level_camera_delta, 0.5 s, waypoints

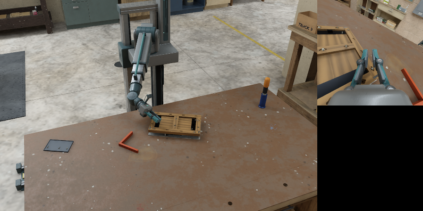R -27 1110 1473, 67 21 -71, -62 -36 -70, 11. Base. Camera 1209, -1 56 83, 100 2 0

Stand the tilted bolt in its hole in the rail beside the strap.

R544500511470451546500 B500500500
